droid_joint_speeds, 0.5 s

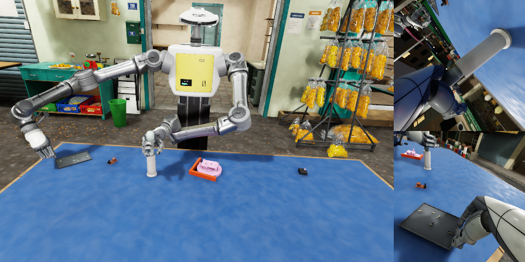R joints 31 70 -33 50 119 -77 -62, 529 -642 44, -23 21 -95, 77 64 -4, 0, tips 18 40 122, 19 62 124, 7 47 80, -11 43 71. L joints 58 13 -93 92 -31 -74 12, 626 -143 152, 96 26 -6, -25 96 13, 12, tips 15 -31 134, 17 -72 135, 6 -46 83, -11 -41 79. Torso joints 716. Base. Camera 1391 39 628, -90 -1 -43, -3 100 5

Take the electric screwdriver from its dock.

[0.00, 0.00, 0.00, 0.00, 0.00, 0.00, 0.00, 1.00, 0.000, 0.000, 0.000, 0.000, 0.000, 0.000, 0.000, 0.000, 0.000, 0.000, 0.000, 0.000, 0.00, 0.00, 0.00, 0.00, 0.00, 0.00, 0.00, 0.95, 0.002, -0.015, 0.000, 0.001, -0.002, 0.000, 0.000, 0.000, 0.000, 0.000, 0.000, 0.000, 0.000, 0.000, 0.000, 0.000]
